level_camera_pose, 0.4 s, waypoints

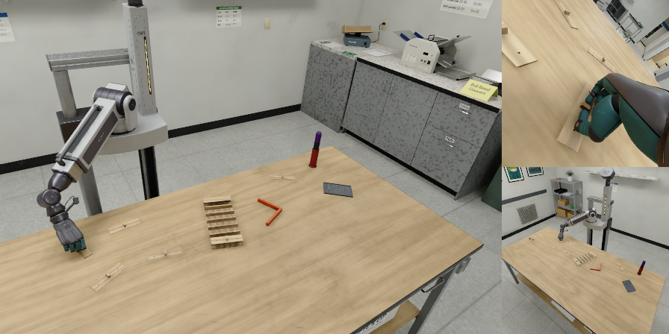R -616 1053 952, -3 100 2, 77 3 -63, 2, tips 18 32 104, 18 63 105, 7 36 86, -9 31 78, -18 32 70. Base. Camera 1815, 4 55 84, 100 -6 0
R346763488497600502577503437002t500500500i500500500m500500500r500500500l500500500 B500500500

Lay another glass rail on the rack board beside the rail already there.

R346763488497600502577503437000t500505500i501494499r500500499
